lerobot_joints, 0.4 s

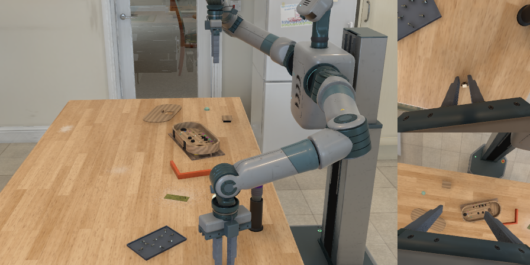R joints 109 56 -67 121 -59 116 -106, 428 -297 1113, 0 0 -100, 0 100 0, 128. L joints 99 84 -113 78 -86 76 -74, 469 739 772, 0 0 -100, -92 -39 0, 25. Torso joints 599. Base. Camera 562 1777 1562, -3 -93 -36, -100 3 -1
{"right_j1.pos": 108.7, "right_j2.pos": 55.9, "right_j3.pos": -67.2, "right_j4.pos": 120.6, "right_j5.pos": -58.8, "right_j6.pos": 115.7, "right_j7.pos": -105.8, "right_grip.pos": 100, "left_j1.pos": 98.7, "left_j2.pos": 84.2, "left_j3.pos": -113.4, "left_j4.pos": 77.5, "left_j5.pos": -85.9, "left_j6.pos": 75.6, "left_j7.pos": -74.2, "left_grip.pos": 20, "t1.pos": 599.1, "forward.pos": 0.0, "left.pos": 0.0, "turn_left.pos": 0.0}

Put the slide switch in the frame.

{"right_j1.pos": 108.7, "right_j2.pos": 55.9, "right_j3.pos": -67.2, "right_j4.pos": 120.6, "right_j5.pos": -58.8, "right_j6.pos": 115.7, "right_j7.pos": -105.8, "right_grip.pos": 100, "left_j1.pos": 98.6, "left_j2.pos": 84.1, "left_j3.pos": -113.4, "left_j4.pos": 77.3, "left_j5.pos": -85.8, "left_j6.pos": 75.6, "left_j7.pos": -74.4, "left_grip.pos": 14, "t1.pos": 599.2, "forward.pos": 0.2, "left.pos": 0.0, "turn_left.pos": 0.0}
